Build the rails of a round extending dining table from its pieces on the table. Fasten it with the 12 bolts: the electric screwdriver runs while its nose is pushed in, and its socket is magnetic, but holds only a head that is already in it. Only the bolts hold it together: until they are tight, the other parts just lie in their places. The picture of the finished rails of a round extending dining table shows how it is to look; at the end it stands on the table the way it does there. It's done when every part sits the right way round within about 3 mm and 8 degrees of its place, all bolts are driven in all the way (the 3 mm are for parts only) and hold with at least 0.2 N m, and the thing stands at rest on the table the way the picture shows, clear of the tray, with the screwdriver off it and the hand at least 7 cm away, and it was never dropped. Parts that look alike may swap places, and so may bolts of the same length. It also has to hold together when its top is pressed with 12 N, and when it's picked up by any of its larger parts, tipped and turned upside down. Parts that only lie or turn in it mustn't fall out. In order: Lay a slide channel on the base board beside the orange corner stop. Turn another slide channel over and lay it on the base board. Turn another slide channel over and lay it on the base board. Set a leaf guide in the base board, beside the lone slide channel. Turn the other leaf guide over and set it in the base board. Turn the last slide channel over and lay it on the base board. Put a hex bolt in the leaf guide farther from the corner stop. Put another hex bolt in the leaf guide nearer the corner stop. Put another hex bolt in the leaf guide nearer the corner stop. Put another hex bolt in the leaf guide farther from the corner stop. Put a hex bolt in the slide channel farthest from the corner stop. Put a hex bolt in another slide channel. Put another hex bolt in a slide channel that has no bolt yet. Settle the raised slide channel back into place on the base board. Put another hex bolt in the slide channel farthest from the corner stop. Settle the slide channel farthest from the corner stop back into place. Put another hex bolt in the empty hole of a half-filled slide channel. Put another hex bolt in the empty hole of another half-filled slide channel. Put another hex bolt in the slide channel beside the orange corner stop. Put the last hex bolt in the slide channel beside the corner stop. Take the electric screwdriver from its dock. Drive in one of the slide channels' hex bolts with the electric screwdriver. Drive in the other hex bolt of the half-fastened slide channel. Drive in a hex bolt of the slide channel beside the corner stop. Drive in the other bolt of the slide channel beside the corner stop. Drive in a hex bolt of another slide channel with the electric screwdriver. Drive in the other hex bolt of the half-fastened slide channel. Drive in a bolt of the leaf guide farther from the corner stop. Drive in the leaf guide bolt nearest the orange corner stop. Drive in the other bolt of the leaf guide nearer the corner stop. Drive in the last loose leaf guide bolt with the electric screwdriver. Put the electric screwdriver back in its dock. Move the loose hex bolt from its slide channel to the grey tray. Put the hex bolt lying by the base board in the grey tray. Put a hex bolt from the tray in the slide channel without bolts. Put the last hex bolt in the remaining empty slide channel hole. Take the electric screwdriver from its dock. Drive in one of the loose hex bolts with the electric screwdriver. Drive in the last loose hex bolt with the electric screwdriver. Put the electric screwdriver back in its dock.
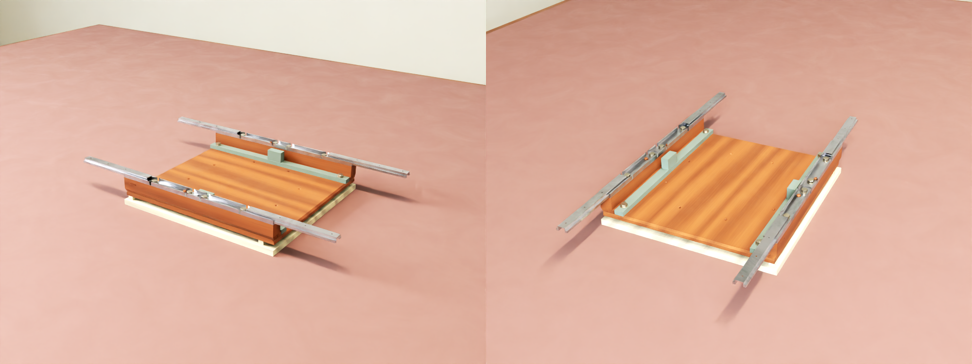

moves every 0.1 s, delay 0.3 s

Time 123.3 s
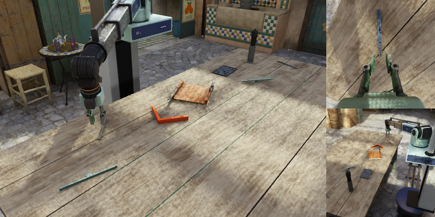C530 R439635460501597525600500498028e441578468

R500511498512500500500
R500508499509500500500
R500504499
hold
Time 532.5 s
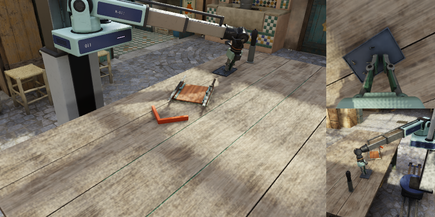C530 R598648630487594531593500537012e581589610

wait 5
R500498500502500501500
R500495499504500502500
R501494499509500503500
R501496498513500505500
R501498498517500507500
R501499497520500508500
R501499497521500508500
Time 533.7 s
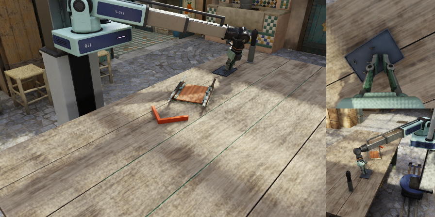C530 R598647630485592537593500537012e582589608

R501499497521500509500
R501499497521500509500
R501499498521500509500
R501499497521500508500
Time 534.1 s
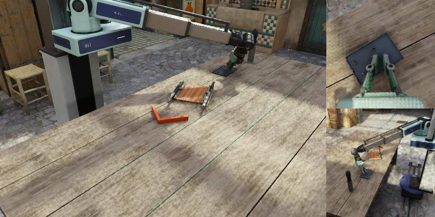C530 R598646629478580556593500537012e587594599

R501500497521500508500
R502499497520500508500
R502499497519500508500
R501499498516500507500
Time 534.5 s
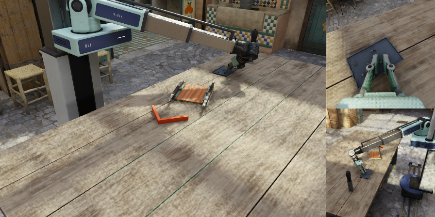C530 R599646628471562573593500537012e591603589

R501499497513500505500
R500499498510500504500
R500500498508500503500
R500500500
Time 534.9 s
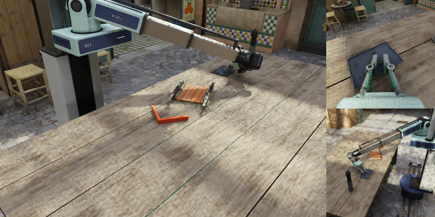C530 R599645627467543584593500537012e595612582

R501500500503500501500
hold
hold
hold
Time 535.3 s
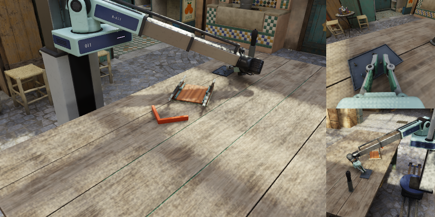C530 R599645626465535587593500537012e596617579

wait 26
R500501500
R499504500500501500500
R499506500
R499507500
R500507500500501500500
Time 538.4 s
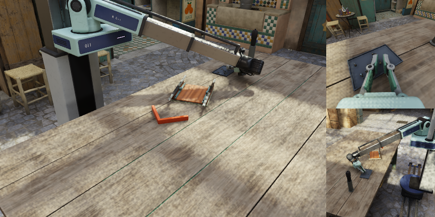C530 R599645626465534587593500537012e596618579

R500506500
R500505500
hold
hold
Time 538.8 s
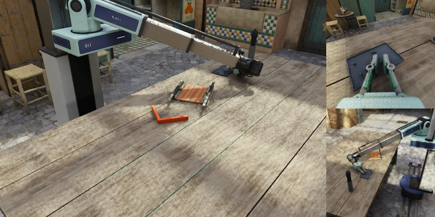C530 R599648626466534588593500536012e596620579

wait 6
R500500500500500500494
hold
hold
R500500500500500500497
R500500500500500500497
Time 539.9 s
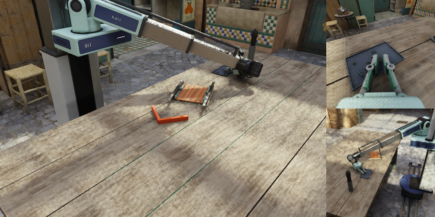C530 R599649626467534588593500536012e595621579

hold
hold
hold
hold
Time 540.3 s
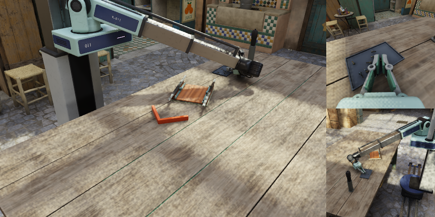C530 R599649626467534588593500536006e595621579

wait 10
R500492500
R499481500499500500500
R494466496497501499500
R487454489494503498500
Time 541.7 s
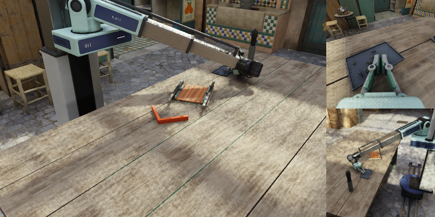C530 R599649626467534588593500536005e595621579

R475456479490506496500
R464467470485509495500
R457482464482511495500
R454492461480512495500
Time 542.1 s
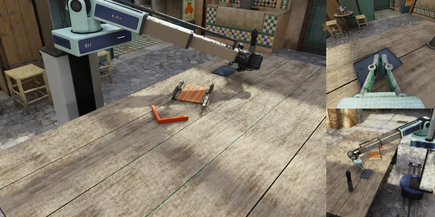C530 R597638625468538587594500534005e593611578

R453499461480512495500
R453502461479512496500
R453502461479512496500
R453502460479512497500
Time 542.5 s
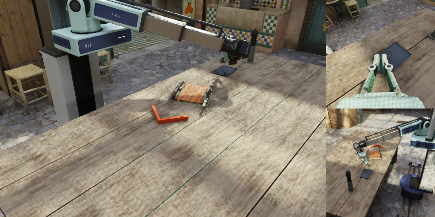C530 R583631613481557580597500522005e573595572

R452501459479512498500
R451502459478512499500
R451501459478512500500
R451500459478512500500
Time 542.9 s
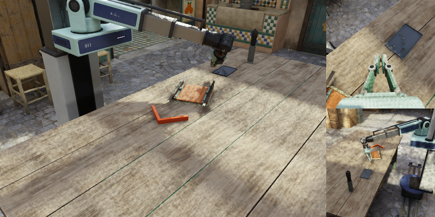C530 R568632600494574567600500508005e550585568

R452500459478512501500
R451500459478512502500
R451500460478512503500
R451500459479512504500
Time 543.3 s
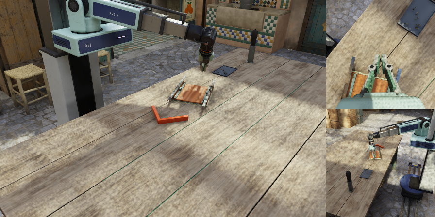C530 R551632587503588547600500494005e529578566

R453500461480511504500
R456500463481510504500
R462500469483509504500
R468500473485508504500
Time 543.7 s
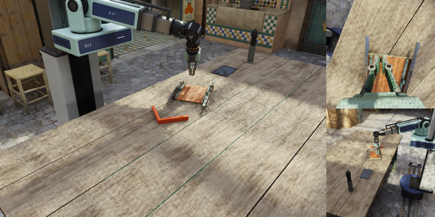C530 R535632573505597524598500481005e511573567

R476502479489506504500
R483504485492504503500
R490504491
R496502496498501501500
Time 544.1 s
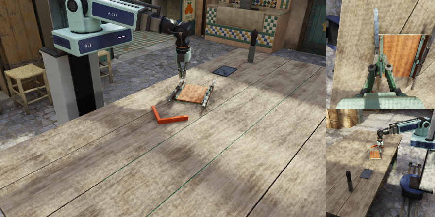C530 R523632563502600505596500471005e500571567

hold
hold
hold
hold
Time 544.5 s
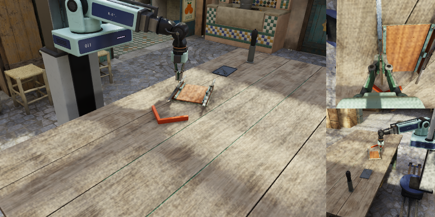C530 R520633560500600500595500468005e497571567

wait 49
R500504500
R500508499
R500512499
R500511499
R500509500
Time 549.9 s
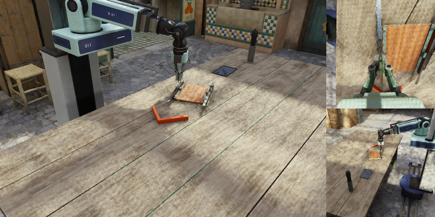C530 R520634560500600500595500468005e497572567

hold
hold
hold
hold
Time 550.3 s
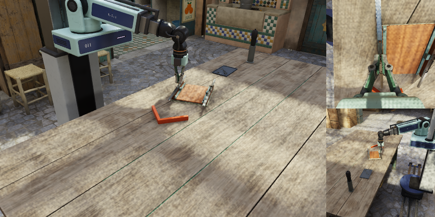C530 R520637560500600500595500468005e497574567

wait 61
R500501500
hold
R500503499
hold
hold
R500501500
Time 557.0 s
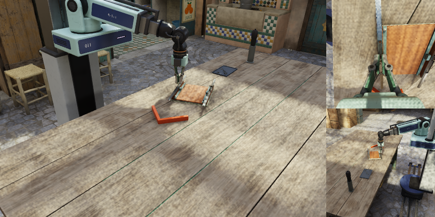C530 R520638560500600500595500468005e497575567

hold
hold
hold
hold
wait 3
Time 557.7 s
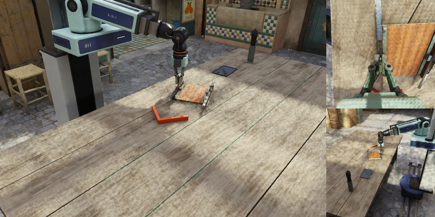C530 R520638560500600500595500468005e497576567

hold
R500501500
hold
R500503500
R500504500
R500505500
R500504500
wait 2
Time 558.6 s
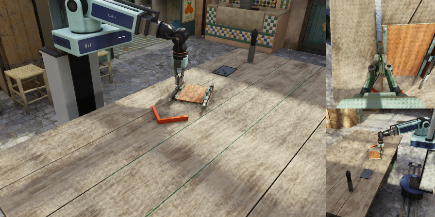C530 R520639560500600500595500468005e497576567

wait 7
R500501500
R500502500
R500503500
hold
hold
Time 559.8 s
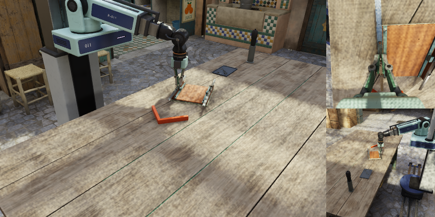C530 R520640560500600500595500468005e497577567

hold
hold
hold
hold
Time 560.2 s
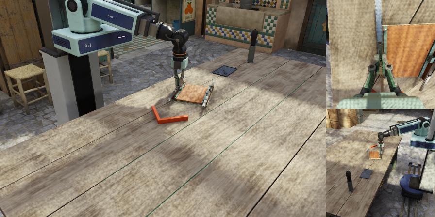C530 R519641560500600500595500468005e497578567

hold
hold
hold
hold
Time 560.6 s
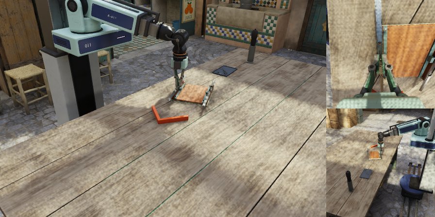C530 R519641560500600500595500468005e497578567

hold
R500500500500500500504
hold
hold
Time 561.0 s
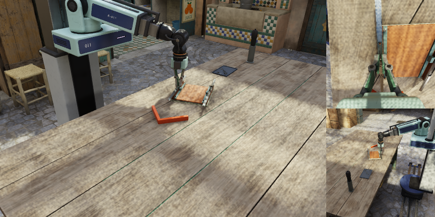C530 R519641560500600500595500468005e497578567

hold
hold
hold
hold
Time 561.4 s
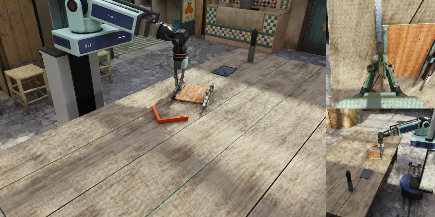C530 R519641560500600500595500468010e497578567

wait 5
R500499500
R500497500
R500495499
R500494499500500500507
R500495499
R500497500
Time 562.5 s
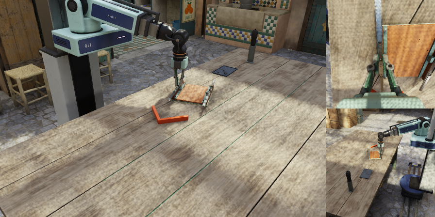C530 R520641560500600500595500468010e497577567

hold
hold
hold
hold
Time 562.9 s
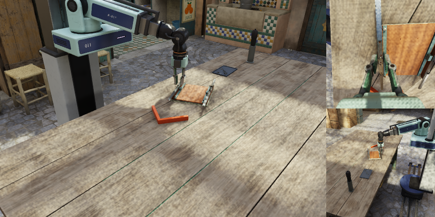C530 R519639559500600500595500468017e497576567

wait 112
R501493501
R502483503500499500493
R509480510501494499500
R519484519503487499500
R528492527504481499500
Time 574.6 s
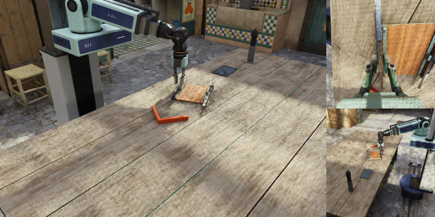C530 R520638560500600500595500468017e497576567

R533497531505478500500
R533499534506477500500
R534500534506477500500
R534500535506476500500
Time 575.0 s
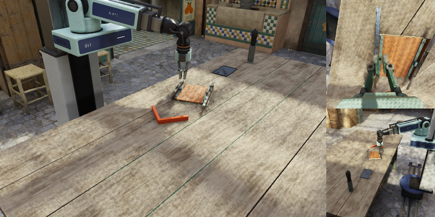C530 R526633566501600503598500482010e501571570

R534500535506476500500
R534500535506477501500
R534500535506477501500
R534500535506477502500
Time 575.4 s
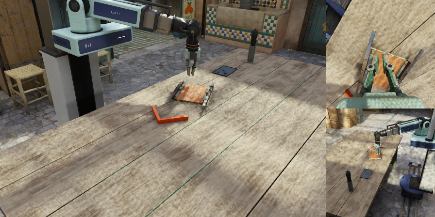C530 R538633578498600510599500512010e516572577

R534500534506477502500
R534500534506477502500
R534500534505477502500
R534499535505476503500
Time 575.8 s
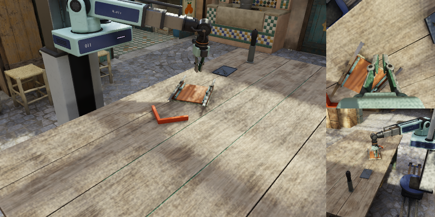C530 R548633588494599514594501535010e526572582

R534499535505477503500
R534500534505477504500
R533500533504477504500
R533500533504477504500
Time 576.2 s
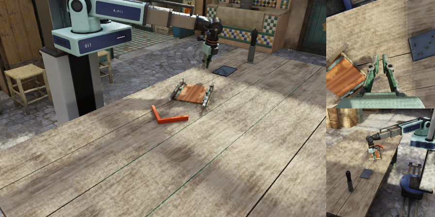C530 R559633600487598518581500559010e541573590

R533500533504477504500
R531505532503478504500
R529512529503480504500
R523522523502484504500
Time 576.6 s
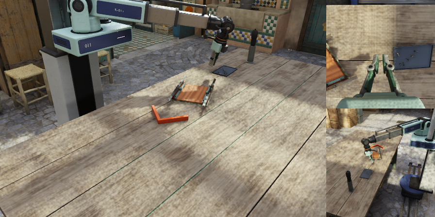C530 R572633612477596517560500580010e561574602

R515529515501489503500
R507529508
R503524504
R501516501
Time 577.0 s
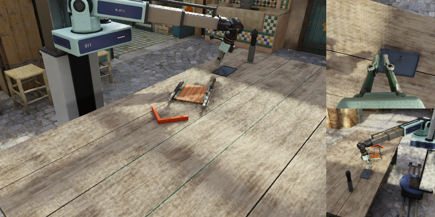C530 R580638620469594514543500590010e573580610

hold
hold
hold
hold
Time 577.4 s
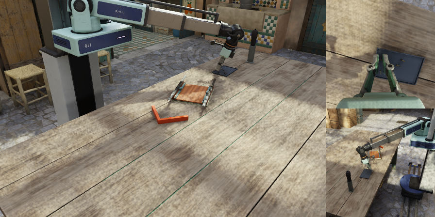C530 R581645621469594514541501591010e575586612

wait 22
R500501500
R500503501
R500505501
R500506501
R501505500
